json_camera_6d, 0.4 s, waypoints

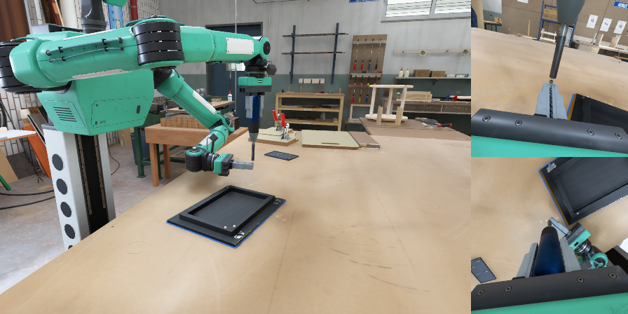R 64 -146 954, -1 96 27, -78 17 -60, 35. L 52 33 1009, 98 10 -18, -20 26 -94, 2. Base. Camera 391, 0 -96 -28
{"right": {"position": [0.064, -0.146, 0.954], "rotation": [0.626, 0.217, -0.749, -0.780, 0.168, -0.604], "gripper": 0.035}, "left": {"position": [0.052, 0.033, 1.009], "rotation": [0.049, -0.960, -0.276, -0.198, 0.261, -0.945], "gripper": 0.002}, "base": [0.000, 0.000, 0.000]}

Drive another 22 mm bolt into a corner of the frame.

{"right": {"position": [0.063, -0.141, 0.957], "rotation": [0.625, 0.220, -0.749, -0.780, 0.172, -0.601], "gripper": 0.000}, "left": {"position": [0.052, 0.033, 1.009], "rotation": [0.055, -0.959, -0.278, -0.202, 0.262, -0.944], "gripper": 0.002}, "base": [0.000, 0.000, -0.001]}
